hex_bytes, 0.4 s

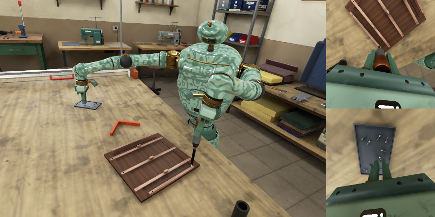R -468 566 1139, 0 100 0, 13 0 -99, 10. L 161 393 613, -20 98 5, 23 0 97, 30. Base. Camera 598, 4 45 89, 100 -8 0

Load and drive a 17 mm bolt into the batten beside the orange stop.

7F8804862800800800E8D7E8806831800800800FF3800800800
